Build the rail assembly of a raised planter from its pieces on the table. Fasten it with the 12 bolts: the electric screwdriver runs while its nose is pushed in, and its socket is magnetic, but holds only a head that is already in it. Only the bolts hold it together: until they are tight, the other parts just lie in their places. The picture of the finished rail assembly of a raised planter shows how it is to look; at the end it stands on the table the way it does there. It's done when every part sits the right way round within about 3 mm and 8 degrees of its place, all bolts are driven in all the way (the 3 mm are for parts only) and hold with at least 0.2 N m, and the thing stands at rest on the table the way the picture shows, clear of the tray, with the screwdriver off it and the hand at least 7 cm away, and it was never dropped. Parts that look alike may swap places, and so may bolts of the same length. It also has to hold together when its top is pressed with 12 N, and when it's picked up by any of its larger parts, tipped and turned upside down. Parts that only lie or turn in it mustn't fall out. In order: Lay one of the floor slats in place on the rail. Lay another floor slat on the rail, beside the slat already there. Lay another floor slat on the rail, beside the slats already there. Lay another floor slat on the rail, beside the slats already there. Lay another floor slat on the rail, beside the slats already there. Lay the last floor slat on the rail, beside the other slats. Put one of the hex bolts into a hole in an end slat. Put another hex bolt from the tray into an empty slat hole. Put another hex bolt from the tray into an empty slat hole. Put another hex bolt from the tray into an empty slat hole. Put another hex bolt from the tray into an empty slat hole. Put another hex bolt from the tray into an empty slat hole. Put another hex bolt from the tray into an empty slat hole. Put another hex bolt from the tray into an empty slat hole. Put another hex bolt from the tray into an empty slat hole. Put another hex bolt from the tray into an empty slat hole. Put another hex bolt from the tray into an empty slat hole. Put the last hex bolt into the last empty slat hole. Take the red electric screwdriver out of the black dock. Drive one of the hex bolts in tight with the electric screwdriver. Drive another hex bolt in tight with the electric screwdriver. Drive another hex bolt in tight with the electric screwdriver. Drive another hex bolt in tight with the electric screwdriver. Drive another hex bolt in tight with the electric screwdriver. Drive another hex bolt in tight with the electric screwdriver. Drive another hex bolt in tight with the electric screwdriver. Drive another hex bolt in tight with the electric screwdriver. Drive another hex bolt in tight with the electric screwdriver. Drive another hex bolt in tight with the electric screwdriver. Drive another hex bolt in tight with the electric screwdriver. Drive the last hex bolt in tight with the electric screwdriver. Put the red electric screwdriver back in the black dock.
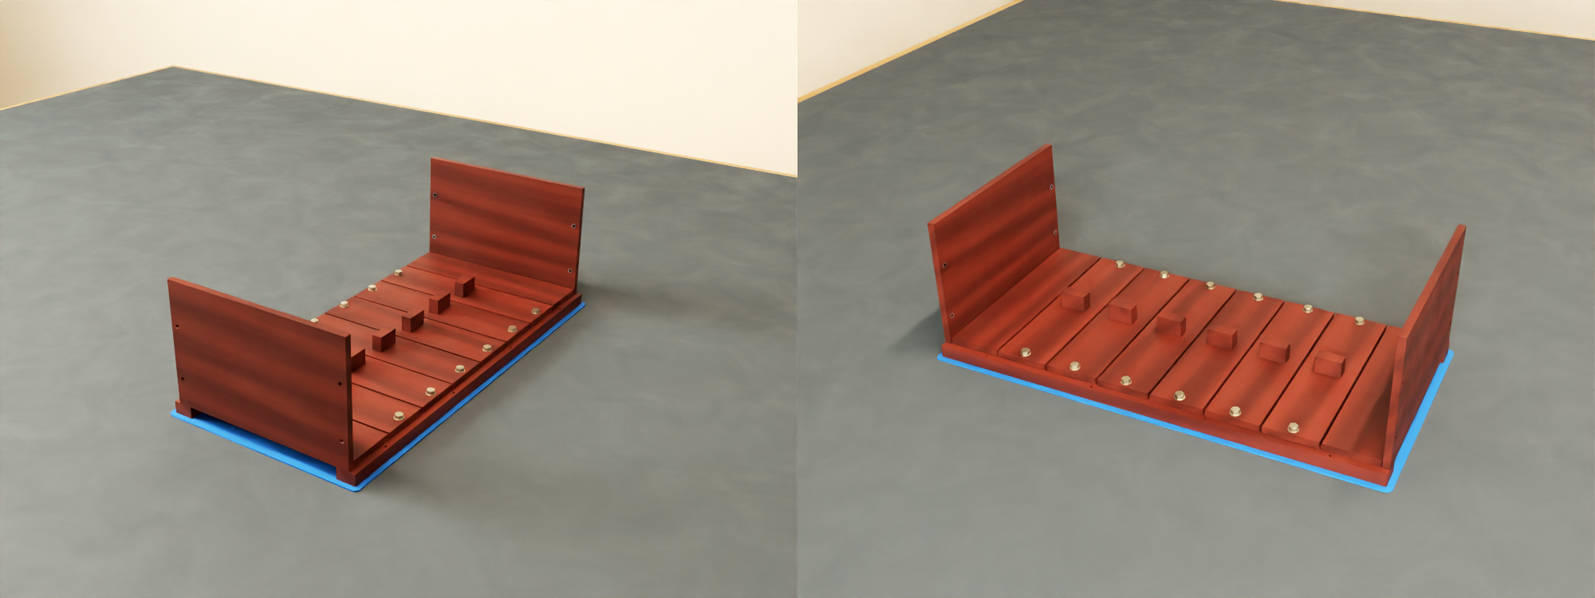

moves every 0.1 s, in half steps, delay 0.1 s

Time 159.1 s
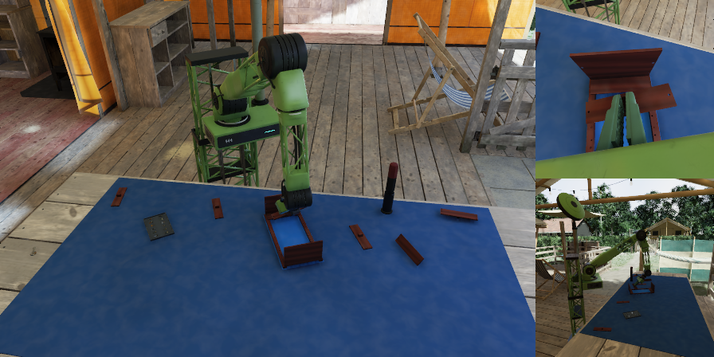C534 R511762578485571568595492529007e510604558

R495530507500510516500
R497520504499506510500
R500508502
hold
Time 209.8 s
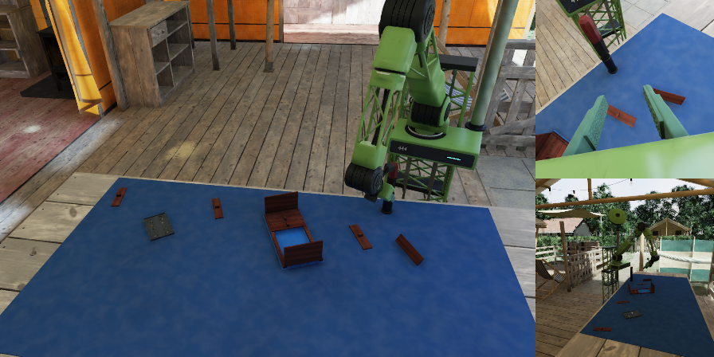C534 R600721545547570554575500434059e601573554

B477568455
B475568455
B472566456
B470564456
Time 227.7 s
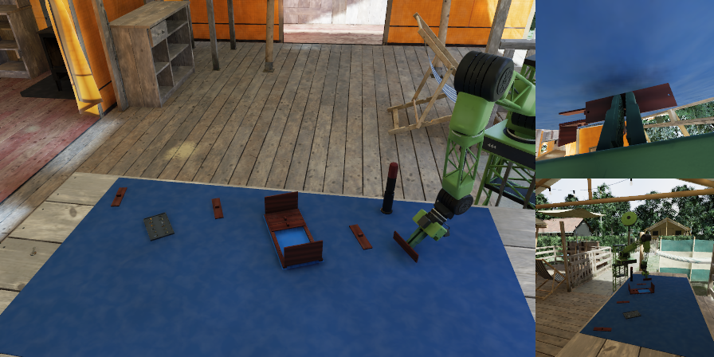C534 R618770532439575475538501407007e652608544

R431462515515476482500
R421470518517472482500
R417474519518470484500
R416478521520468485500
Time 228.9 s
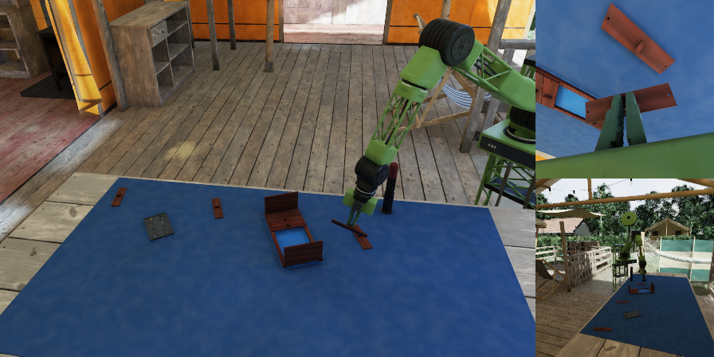C534 R563758547479598498592520466007e634600578

R418500523535468493500
R418504523537470493500
R416504521539470493500
R414506521541472493500
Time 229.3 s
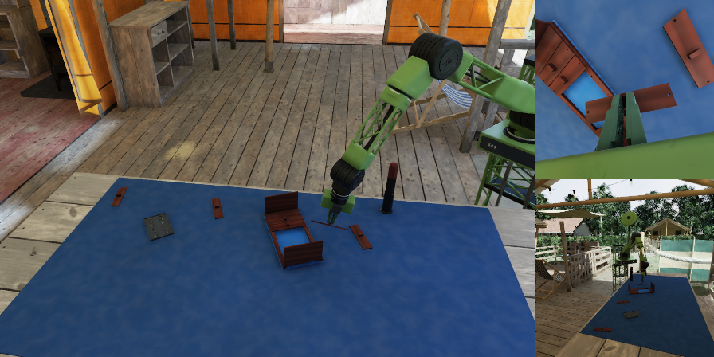C534 R548758552483597518598519491007e627613576

R416508523543474494500
R418512523543476494500
R420518523545478494500
R422524522545482494500
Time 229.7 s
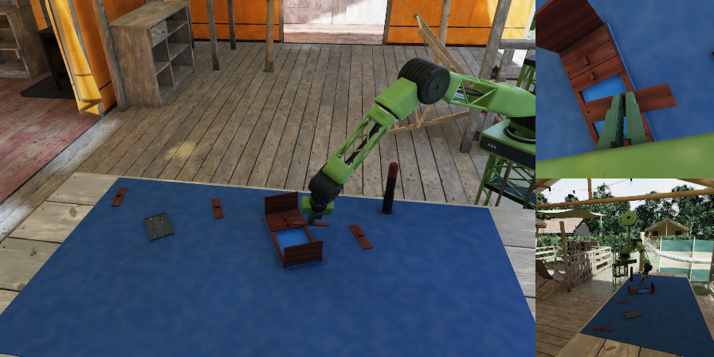C534 R528761558483586548598510516007e620634571

R427526520541488495500
R439530520534492499500
R455534516528494500500
R473532508520496499500
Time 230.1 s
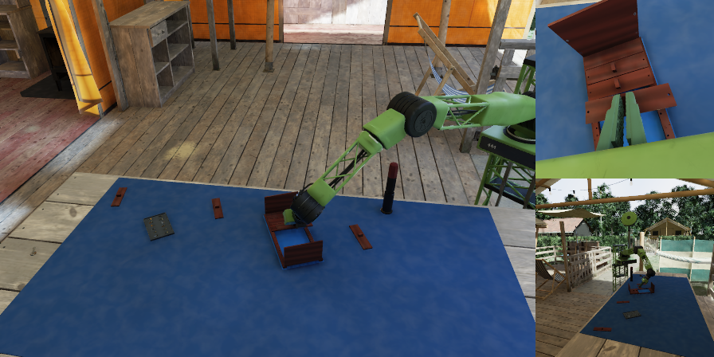C534 R516766561483574565598503522007e614660567

R488526502514496498500
R498516502508498499500
hold
hold
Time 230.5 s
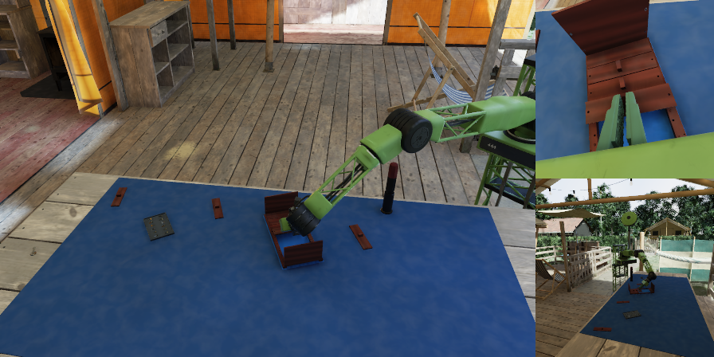C534 R515770562483570569597500523007e614668565

hold
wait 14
R498506500
R496514499500498500500
R498516500
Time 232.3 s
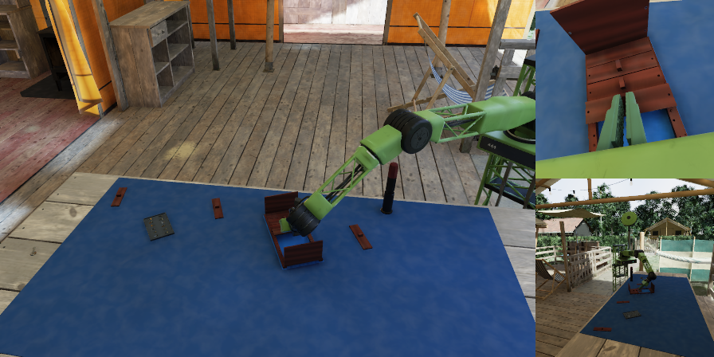C534 R515772562482570569597500524007e613669565

R498512500
R500508500
R500508500
hold
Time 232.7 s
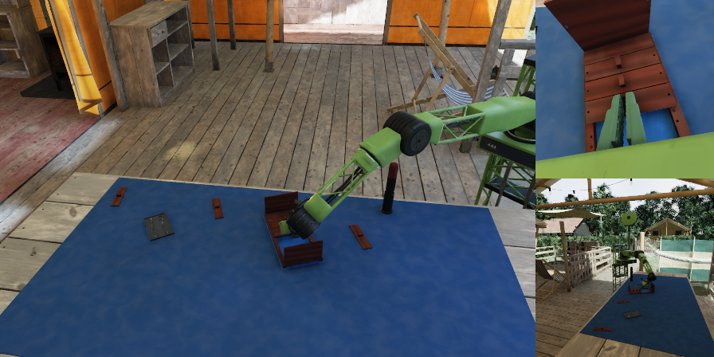C534 R515773562482570569597501524007e613671565

hold
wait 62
R500506500500500500514
R500506500500500500507
hold
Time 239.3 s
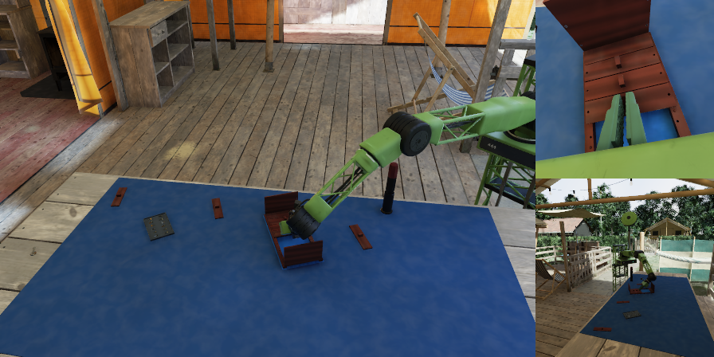C534 R515774562482570570597500524017e613671565

hold
R500498500
R500492500
R502484500
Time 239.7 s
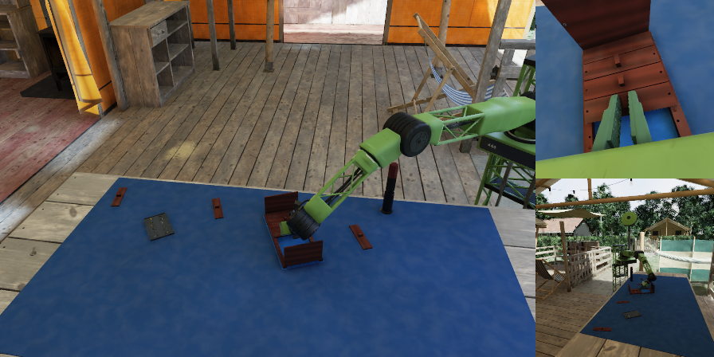C534 R515774562482570569597501524014e613671565

R504478501498504500500
R510472499494510499500
R523466497490520499500
R539464495486530498508
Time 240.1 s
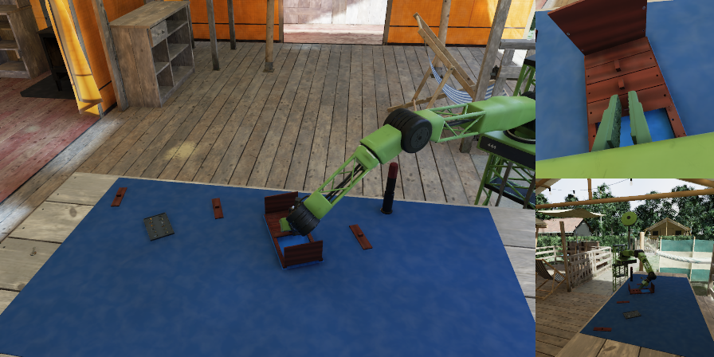C534 R516768562486572568598501519014e614665566

R555468495482538498500
R565472495478542499500
R573476494476546501500
R576480488475546503500
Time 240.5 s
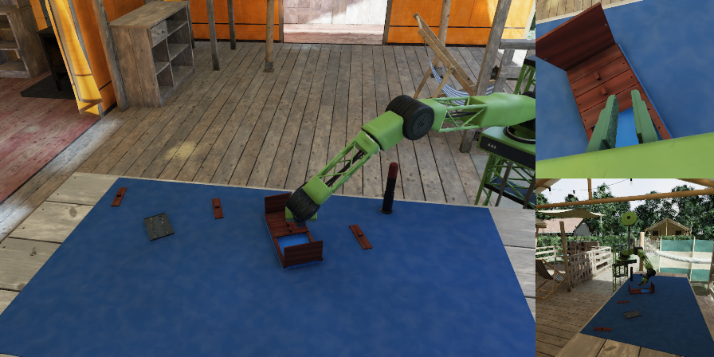C534 R531761560507582557599502486022e615650570

R577484486477546503500
R577488484477548505500
R577494486477548507500
R576496488479546509500
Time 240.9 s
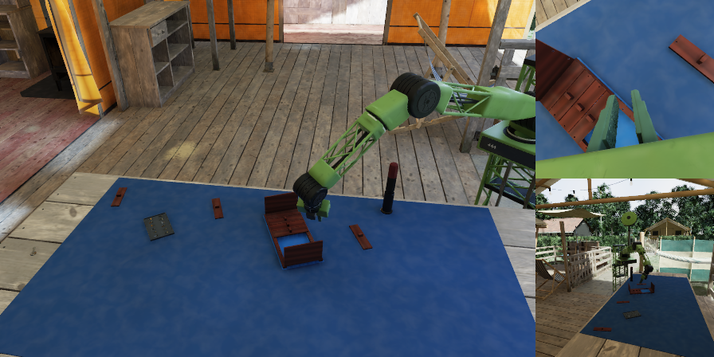C534 R545759558518590540590501457022e618632575

R574500488480546511500
R574502488480546513500
R574500488482546516500
R572502490484546516500
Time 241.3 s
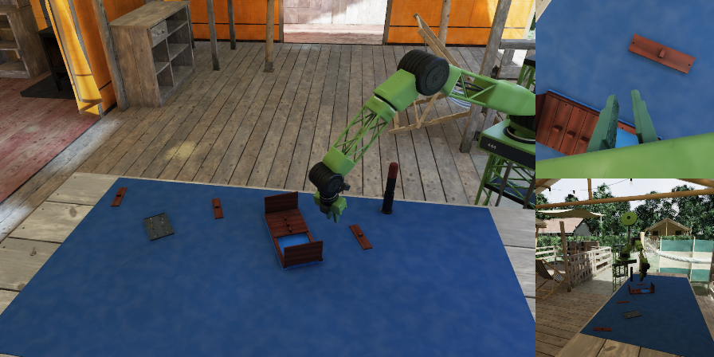C534 R561759555519596520571501429022e624615579

R570508491484546516500
R565514495486542516500
R557520494490538517500
R547526494492534515500
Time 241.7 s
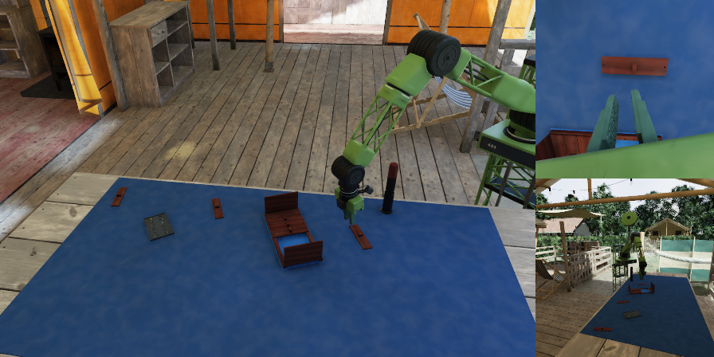C534 R575761554510599505544500410022e630604580

R537530497494528511500
R524528499497520510500
R512524498499512506500
R506516497499506504500
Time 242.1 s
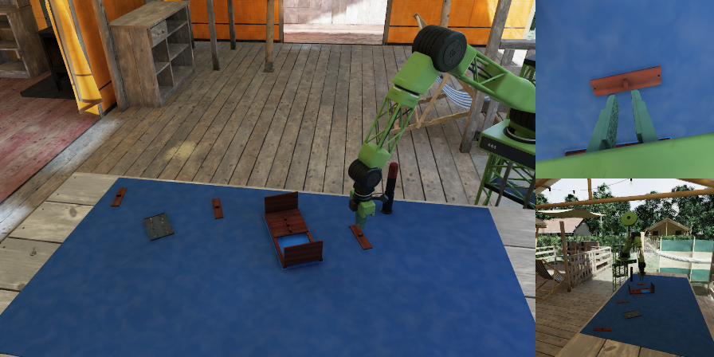C534 R582768553501600501525500403022e631604578

hold
hold
hold
hold
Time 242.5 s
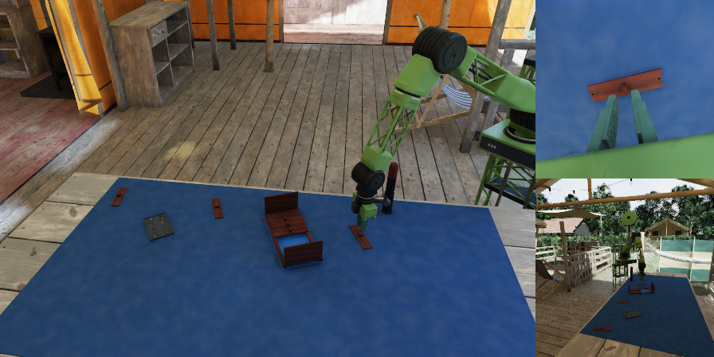C534 R582769553500600500525500403022e632604578

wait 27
R500506500
R502520500498502500500
R502532500
R502536502
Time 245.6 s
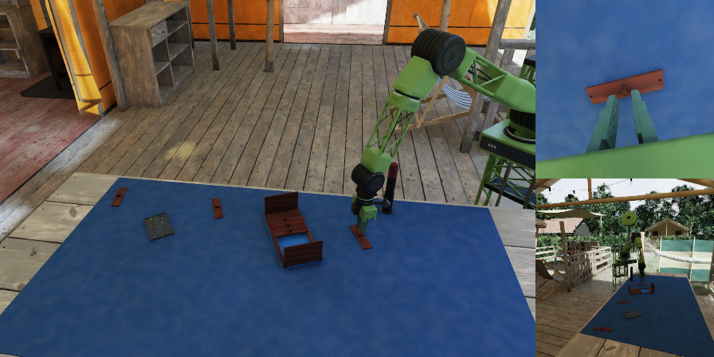C534 R583773553501600500524499403022e630607577

R500532500
R500522500
R500516500
R500510500
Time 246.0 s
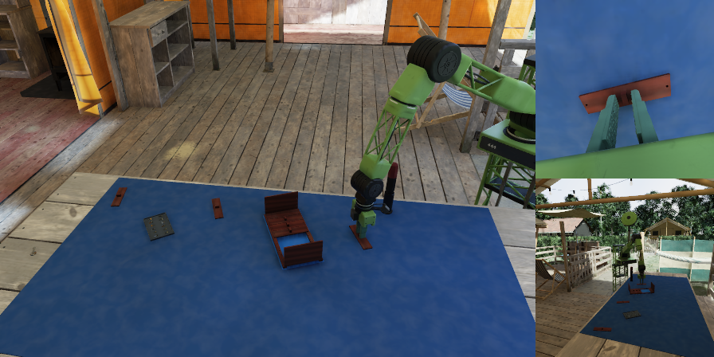C534 R583778553501600499524499403022e628611576

R500506500500500498478
hold
hold
hold
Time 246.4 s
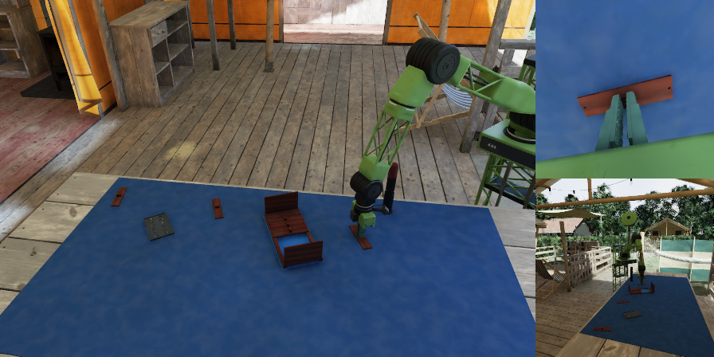C534 R583779553502600500524499403007e627612576

R500500500
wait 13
R500496500500502500500
R496488499500506500500
R490476499500510500500
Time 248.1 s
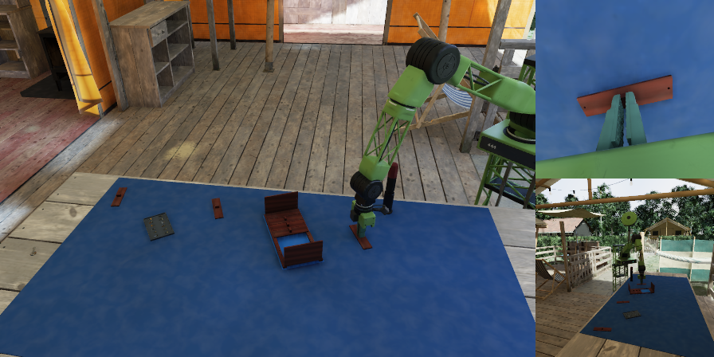C534 R582777553501600500522499402007e628611576

R478466499500520500500
R462460497500530500500
R442462494500540500500
R430466495500548500500
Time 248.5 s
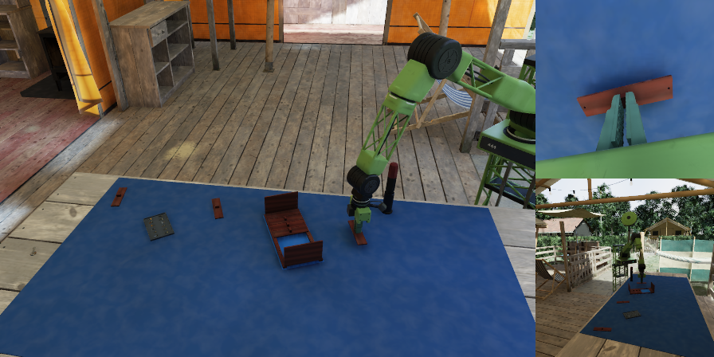C534 R574769552501600499500499400007e628608579

R428474498500550500500
R427480500500550500500
R426488498500550500500
R424492496500550502500
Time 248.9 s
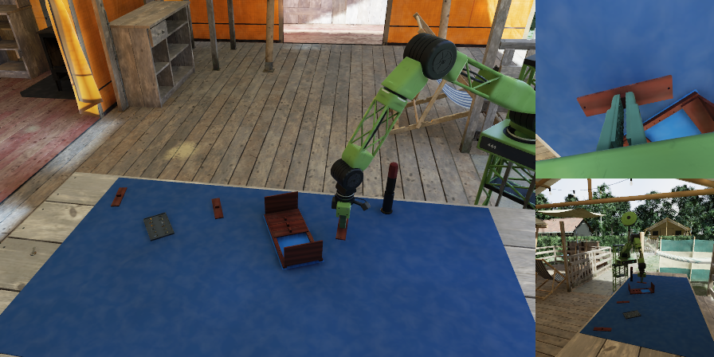C534 R560765552502600499467500406007e624613582

R420496495500550502500
R420498495500550500500
R420502495500548500500
R420502493500548502500
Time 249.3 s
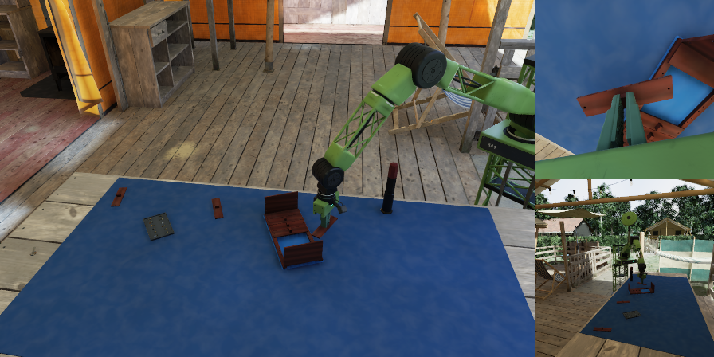C534 R543764551502600499434500425007e618623584

R418506493500550502500
R420514495500550500500
R428522496500544500500
R440528496500538502500
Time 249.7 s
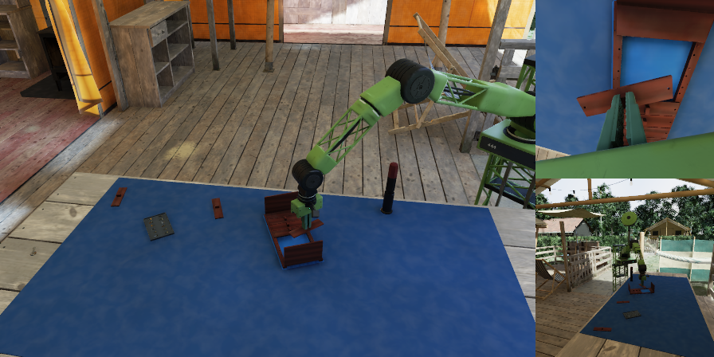C534 R524766550501600499410501457007e612638585

R456530494500532502500
R472530496500524502500
R486526500500514502500
R494518501500508500500
